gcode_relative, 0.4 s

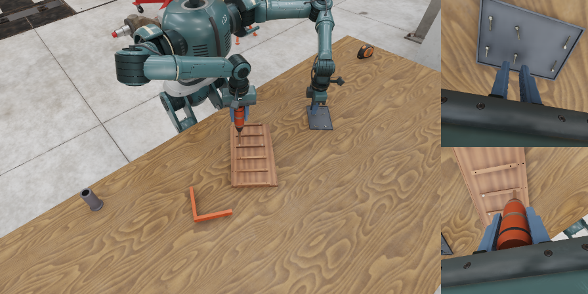R 385 -97 181, 0 0 -100, -57 -82 0, 36. L 452 269 39, 0 0 -100, 74 -67 0, 17. Base. Camera 920 -545 851, -54 36 -76, 62 78 -7

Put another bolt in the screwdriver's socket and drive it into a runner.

T1 G91 G1 X1.1 Y0.3 Z-1.1 A0.0 B0.0 C0.0 S0.0
